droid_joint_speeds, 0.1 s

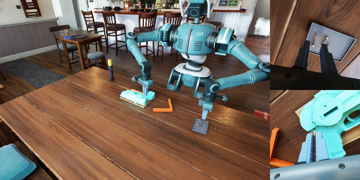R joints 92 33 -114 94 -90 67 81, 471 -149 844, 0 0 -100, -34 -94 0, 6. L joints 63 53 -80 100 -108 81 -28, 447 258 817, -1 -1 -100, 97 26 -1, 22. Torso joints 392. Base. Camera 1279 373 1443, -69 -52 -51, -59 80 -3

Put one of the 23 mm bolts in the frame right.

[-0.02, -0.03, 0.00, 0.00, -0.02, -0.01, 0.03, 1.00, 0.00, 0.00, 0.00, 0.00, 0.00, 0.00, 0.00, 0.80, 0.000, 0.000, 0.000, 0.00]
